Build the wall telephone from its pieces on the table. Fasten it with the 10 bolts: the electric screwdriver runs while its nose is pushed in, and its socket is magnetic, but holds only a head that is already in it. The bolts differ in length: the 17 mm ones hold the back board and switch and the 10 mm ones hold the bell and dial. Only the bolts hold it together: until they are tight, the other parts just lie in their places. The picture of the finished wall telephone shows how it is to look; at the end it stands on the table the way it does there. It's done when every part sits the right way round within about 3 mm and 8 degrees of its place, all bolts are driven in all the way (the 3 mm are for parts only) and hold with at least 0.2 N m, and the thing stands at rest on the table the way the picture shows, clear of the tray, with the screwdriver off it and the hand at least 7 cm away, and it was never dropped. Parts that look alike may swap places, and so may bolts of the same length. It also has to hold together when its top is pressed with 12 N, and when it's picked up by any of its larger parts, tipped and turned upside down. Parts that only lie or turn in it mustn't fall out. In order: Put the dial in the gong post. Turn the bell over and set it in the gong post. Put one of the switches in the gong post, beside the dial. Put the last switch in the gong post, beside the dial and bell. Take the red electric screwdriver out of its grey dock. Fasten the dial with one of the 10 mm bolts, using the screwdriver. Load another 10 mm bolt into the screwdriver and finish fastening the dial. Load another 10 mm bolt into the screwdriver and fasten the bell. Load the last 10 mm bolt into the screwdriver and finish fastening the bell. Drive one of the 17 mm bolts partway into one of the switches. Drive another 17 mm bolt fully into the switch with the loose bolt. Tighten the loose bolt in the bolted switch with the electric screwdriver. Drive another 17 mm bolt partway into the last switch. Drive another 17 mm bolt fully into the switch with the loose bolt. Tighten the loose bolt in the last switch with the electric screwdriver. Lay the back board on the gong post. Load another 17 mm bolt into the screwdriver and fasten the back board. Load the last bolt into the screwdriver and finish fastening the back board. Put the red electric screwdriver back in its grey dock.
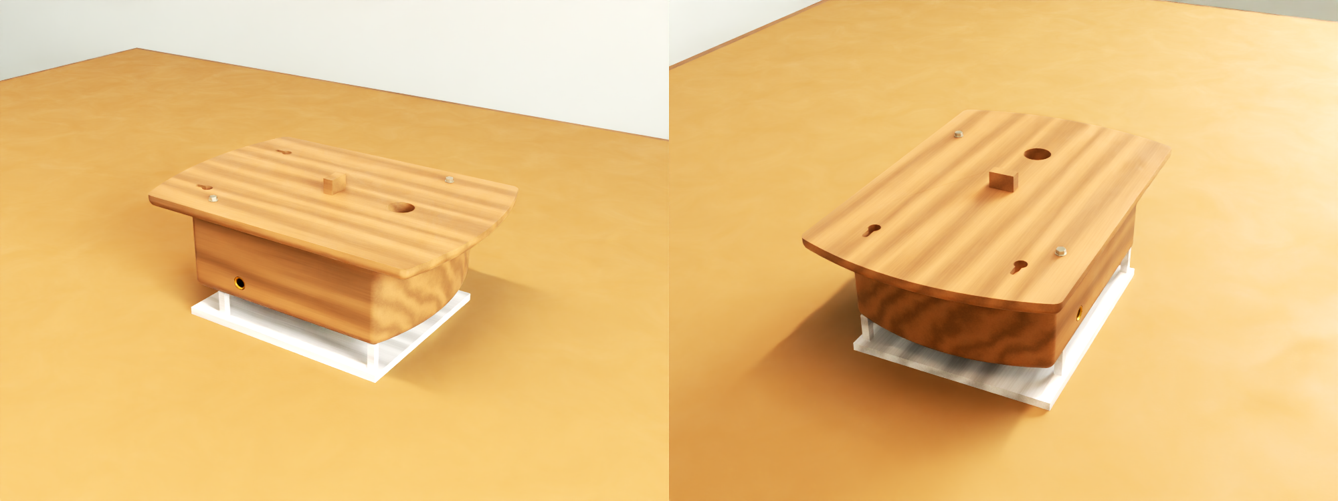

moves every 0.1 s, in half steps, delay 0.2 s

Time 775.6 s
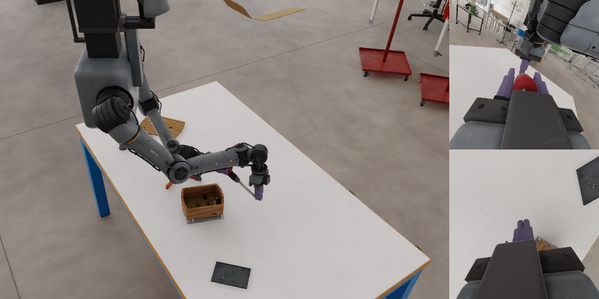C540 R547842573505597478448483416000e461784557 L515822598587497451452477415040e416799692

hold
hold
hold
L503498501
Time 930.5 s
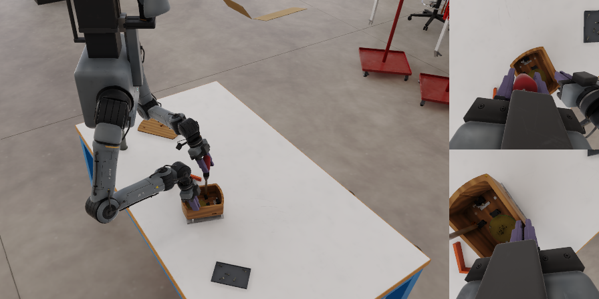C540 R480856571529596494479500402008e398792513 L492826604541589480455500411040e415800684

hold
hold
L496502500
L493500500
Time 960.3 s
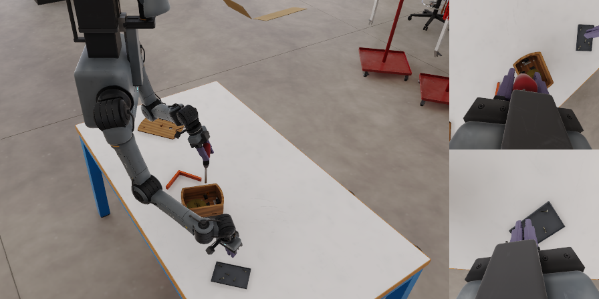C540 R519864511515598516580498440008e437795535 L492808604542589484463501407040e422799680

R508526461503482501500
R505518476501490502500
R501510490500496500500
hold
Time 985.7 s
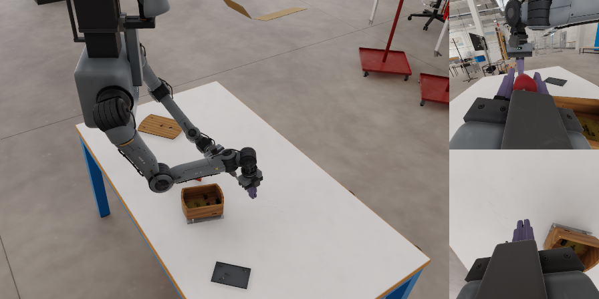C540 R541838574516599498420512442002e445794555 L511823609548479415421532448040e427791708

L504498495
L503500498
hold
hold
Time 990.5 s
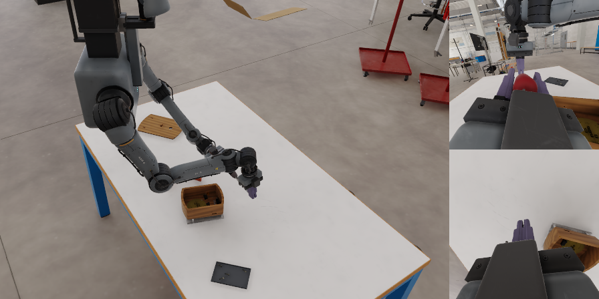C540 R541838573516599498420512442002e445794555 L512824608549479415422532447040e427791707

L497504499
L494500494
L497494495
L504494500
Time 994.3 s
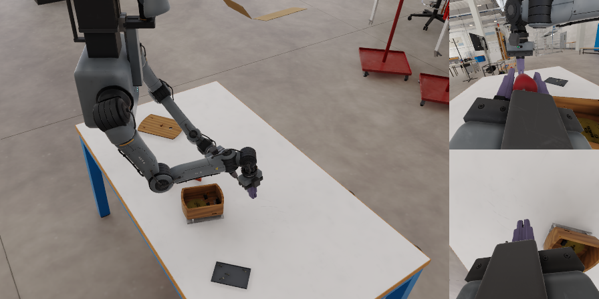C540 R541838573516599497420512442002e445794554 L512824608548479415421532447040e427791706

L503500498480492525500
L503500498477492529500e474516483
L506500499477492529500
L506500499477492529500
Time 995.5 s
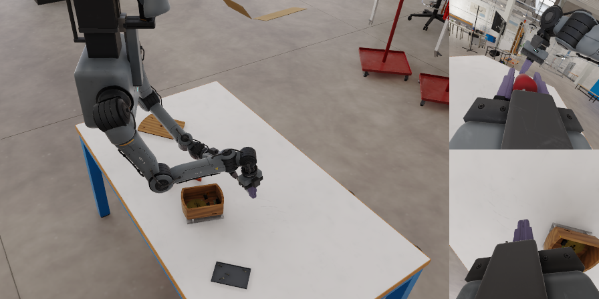C540 R541838574516599498420512442000e445794555 L514824609569478431427477435040e414798698

hold
R500498500
hold
hold
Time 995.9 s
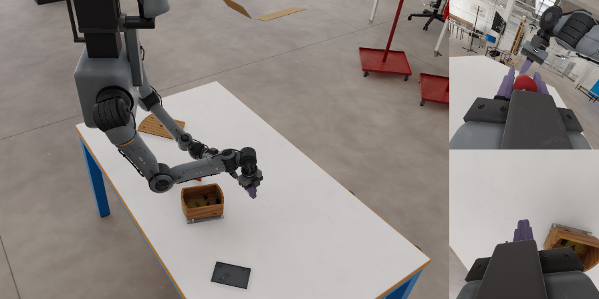C540 R541838574516599497420512442000e445794554 L514824609569478431427477435040e413798698

R500502500
hold
L500498500
hold
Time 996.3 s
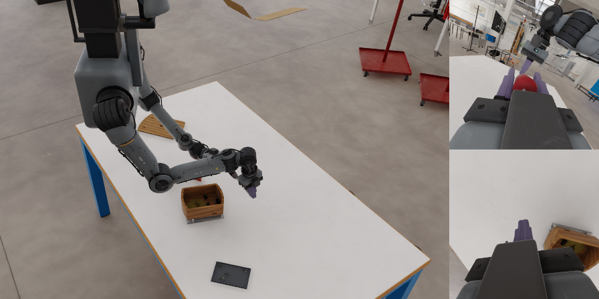C540 R541838574516599498420512442000e445794555 L514825609569479431427477435040e414798698

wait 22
R500500500500500500514
R500500500500500500509
hold
hold
hold
R500490500 L497498506
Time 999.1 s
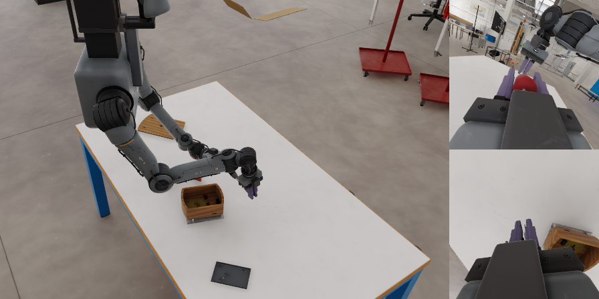C540 R541838574516599498420512442008e445794555 L514824609569478431427477435040e414798698

R498478501 L489496513
R497470502 L484494521
R497468502 L482492522
R498476501 L490492515
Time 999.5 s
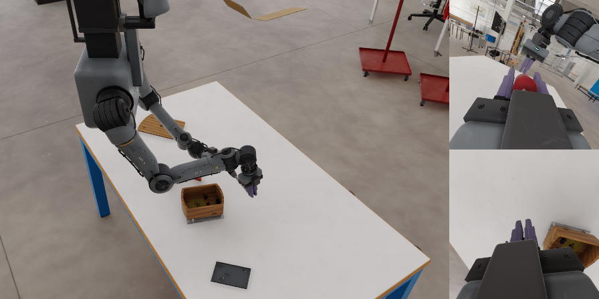C540 R540834574516599498420512442008e445794554 L512824612569478431427477435040e411797701

hold
R500498500
hold
hold
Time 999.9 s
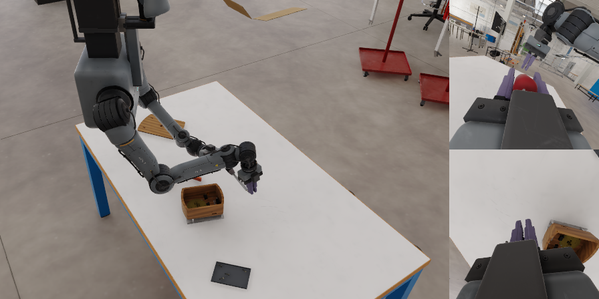C540 R540831574516599498420512442008e445794553 L511823613569478431427477435040e410797703

hold
hold
hold
hold
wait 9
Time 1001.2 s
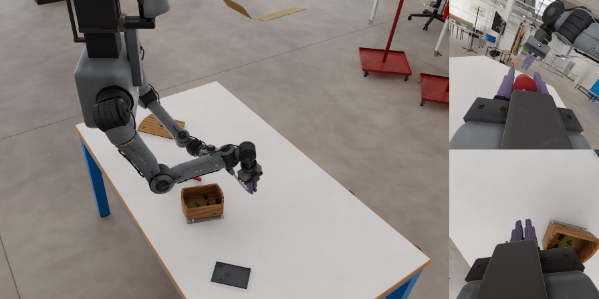C540 R540831574516599498420512442008e445794553 L511823613569478431427477435040e410797703

hold
hold
hold
hold
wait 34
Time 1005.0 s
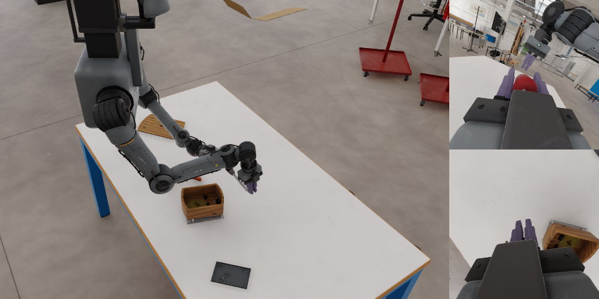C540 R540831574516599498420512442008e445794553 L511823613569478431427477435040e410797703

hold
hold
hold
hold
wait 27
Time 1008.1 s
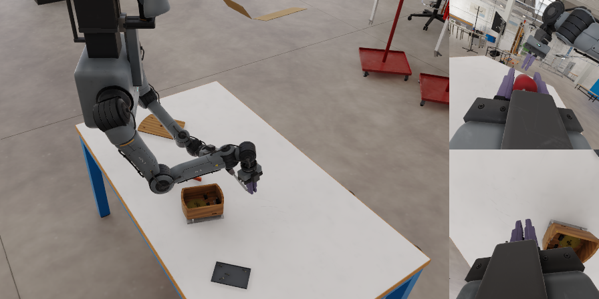C540 R540831574516599498420512442008e445794553 L511823613569478431427477435040e410797703

hold
hold
hold
hold
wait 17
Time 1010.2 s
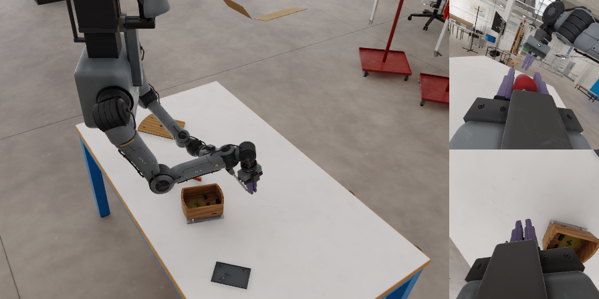C540 R540831574516599498420512442008e445794553 L511823613569478431427477435040e410797703

hold
hold
hold
hold
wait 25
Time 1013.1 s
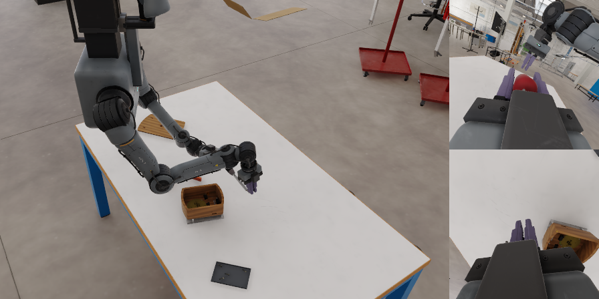C540 R540831574516599498420512442008e445794553 L511823613569478431427477435040e410797703

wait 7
R497500499 L499496498502500499500
R487502501499496498500 L499490494507500500500
R470508501497490499500 L496482489515498503500
R452514500496484500500 L489472481526498506500
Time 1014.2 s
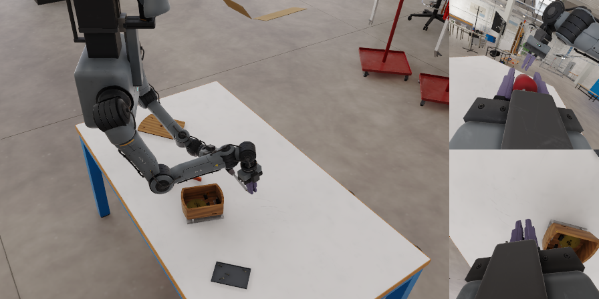C540 R539831574516599498420512441008e444794552 L511823613569479430427478435040e410796704

R435518498495478499500 L484462472535498508500
R417522497494472497500 L482450469543498507500e510482538
R406524494494470497500 L478444466549498509500
R406526497494470497500 L479444468549496509500
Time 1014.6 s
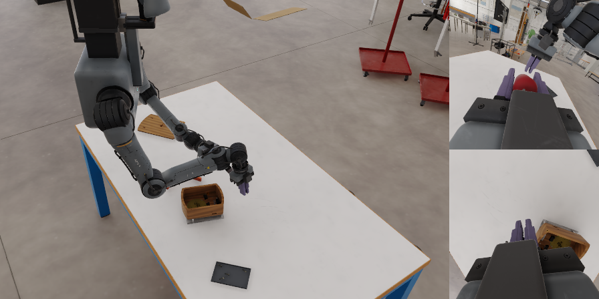C540 R527834574518598497429511430008e431799547 L508816608571500429430490430040e410793711

R408526497494470497500 L480444465549496509500
R409524499494468497500 L482442464549498509500
R409524499494468497500 L484444468547498510500
R407524498492470498500 L482450473545496511500
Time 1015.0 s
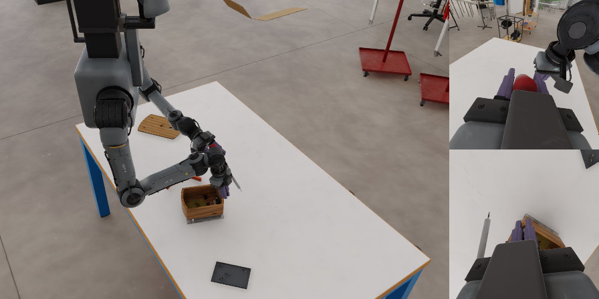C540 R506840573522598496448508415008e410801537 L503803601571532438431513428040e416793709

R408526497492470498500 L479462475541498516500
R414526499495470499500 L476482482535498524500
R422528501495472499500 L477502492525496532500
R432532502496476498500 L474524503515496542500
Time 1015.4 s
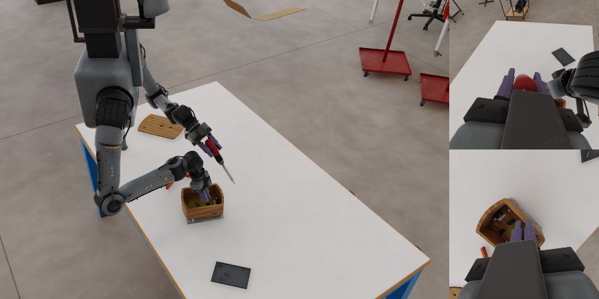C540 R485846573525597496470504405008e395796522 L498794595566559454430529435040e427795694

R445532497496482498500 L469544506508496546500
R464530498497488499500 L470556508504494544500
R487526501 L479558512504494535500
R496520505501498502500 L485560511502496524500
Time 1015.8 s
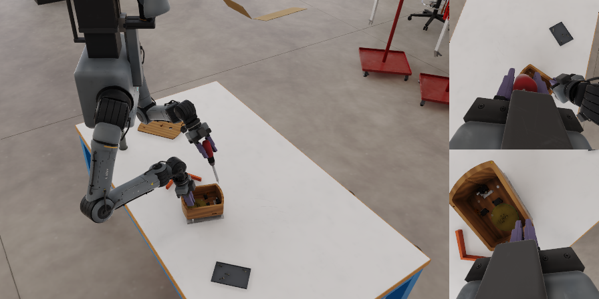C540 R471852573527596497487500401008e394789509 L492800595545582463424513436040e410801668

R498516501 L487558505502498515500
R500510500500500500500 L493552500
L502542499
L501530502
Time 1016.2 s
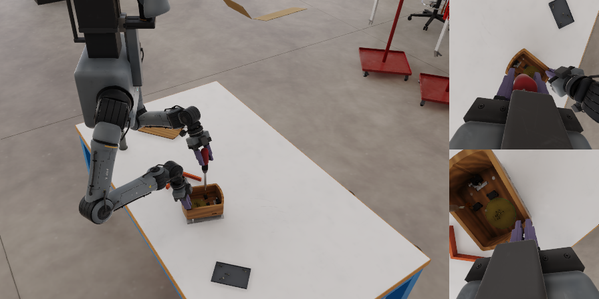C540 R470856573527596497488501401008e393789510 L489813597531589466425501434040e403801664

L500516500
L501506502
L501500502
L500498500501500502500
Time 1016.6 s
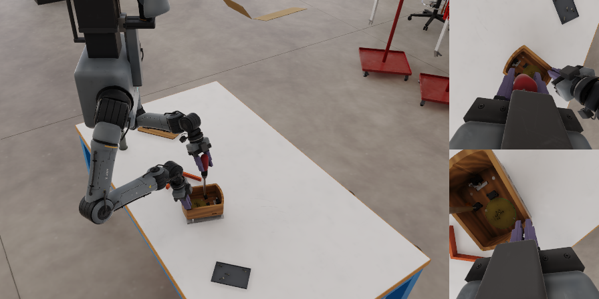C540 R470856573527596497488501401008e393789510 L489819597532588466425502434040e402801664

hold
hold
hold
hold
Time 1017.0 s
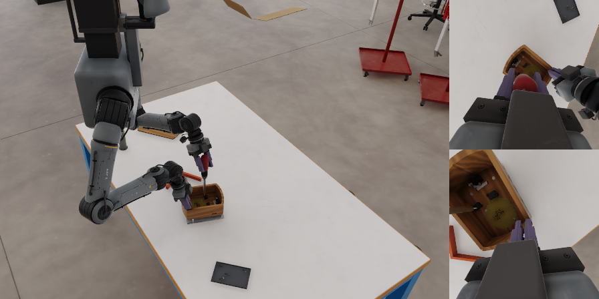C540 R470856573527596497488501401008e393790510 L489819597531589466425501434040e402801664

hold
hold
hold
hold
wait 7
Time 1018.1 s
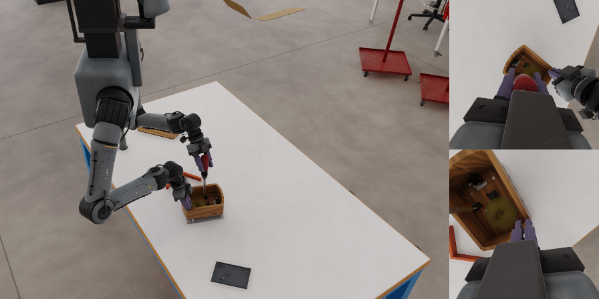C540 R470856573527596497488501401008e393789510 L489819597531589466425501434040e402801664

hold
hold
hold
hold
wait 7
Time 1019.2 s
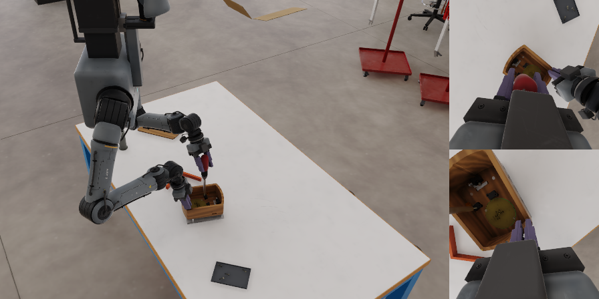C540 R470856573527596497488501401008e393789510 L489819597531589466425501434040e402801664

hold
hold
hold
hold
hold
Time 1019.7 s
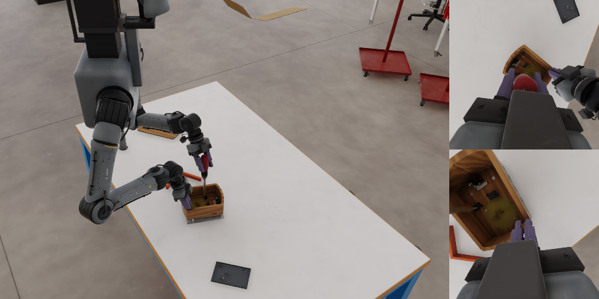C540 R470856573527596497488501401008e393789510 L489819597531589466425501434040e402801664

hold
hold
hold
hold
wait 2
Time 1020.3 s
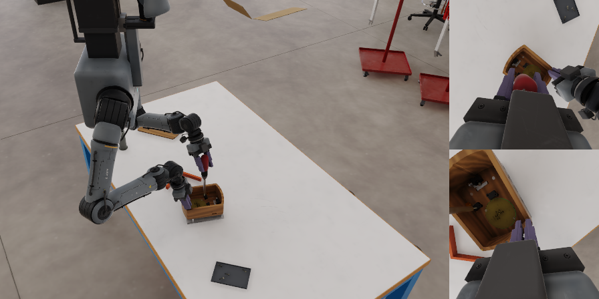C540 R470856573527596497488501401008e393789510 L489819597531589466425501434040e402801664

hold
hold
hold
hold
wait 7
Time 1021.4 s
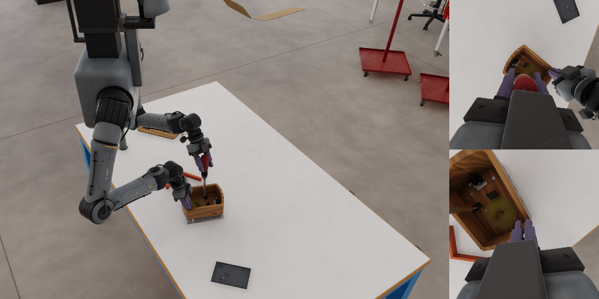C540 R470856573527596497488501401008e393789510 L489819597531589466425501434040e402801664

hold
hold
hold
hold
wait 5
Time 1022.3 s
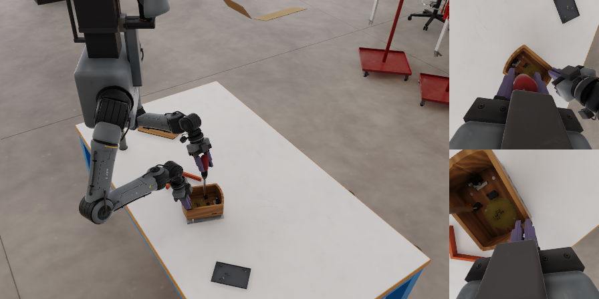C540 R470856573527596497488501401008e393789510 L489819597531589466425501434040e402801664

hold
hold
hold
hold
hold
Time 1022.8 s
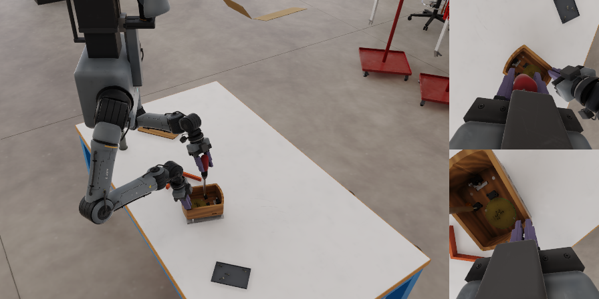C540 R470856573527596497488501401008e393789510 L489819597531589466425501434040e402801664

hold
hold
hold
hold
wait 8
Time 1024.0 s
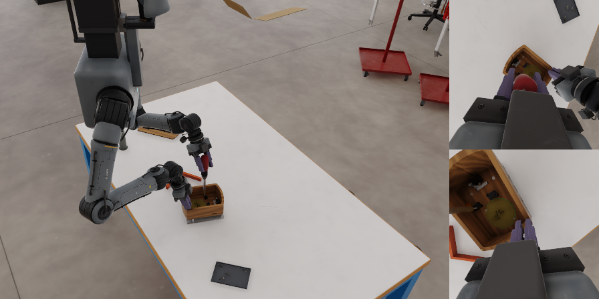C540 R470856573527596497488501401008e393789510 L489819597531589466425501434040e402801664

hold
hold
hold
hold
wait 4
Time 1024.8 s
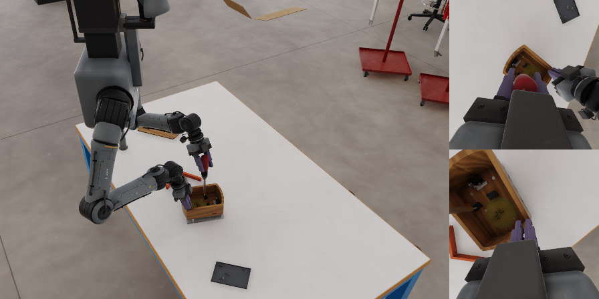C540 R470856573527596497488501401008e393789510 L489819597531589466425501434040e402801664

hold
hold
hold
hold
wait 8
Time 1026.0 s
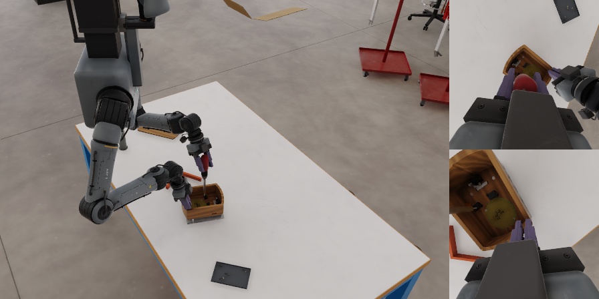C540 R470856573527596497488501401008e393789510 L489819597531589466425501434040e402801664

hold
hold
hold
hold
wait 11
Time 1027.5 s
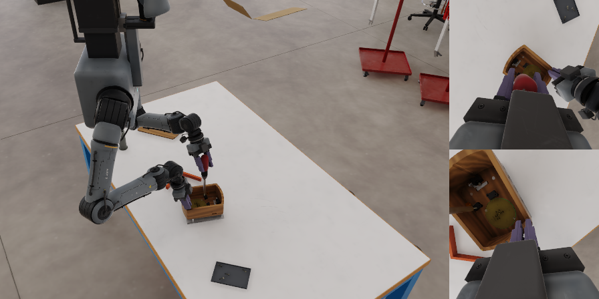C540 R470856573527596497488501401008e393789510 L489819597531589466425501434040e402801664

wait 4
L501500502
L504504500
L504508500
L504510500
L503510501
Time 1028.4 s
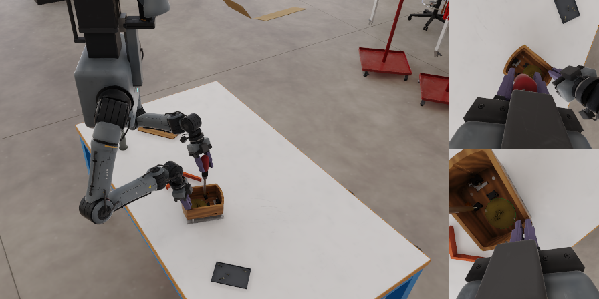C540 R470856573527596497488501401008e393789510 L490820597531589466425501434040e402801664

L500508500
L500504500
L500502500
L501504502
